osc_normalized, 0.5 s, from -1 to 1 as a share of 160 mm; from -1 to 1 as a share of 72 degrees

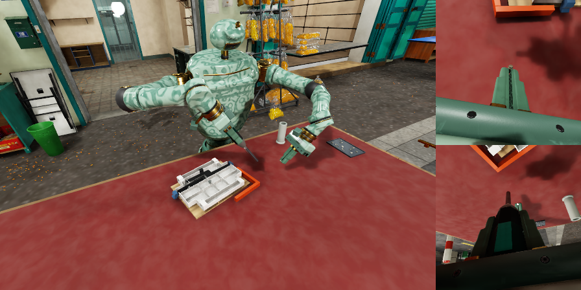R 557 -166 232, 15 56 -82, -98 19 -5, 33. L 585 46 74, -15 -56 -82, -99 12 10, 2. Base. Camera 1079 -452 598, -77 32 -55, 41 91 -5

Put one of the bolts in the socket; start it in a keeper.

[0.000, 0.000, 0.000, 0.000, 0.000, 0.000, 1.00, 0.020, -0.559, 0.057, -0.115, -0.049, -0.090, 0.99, 0.000, 0.000, 0.000]
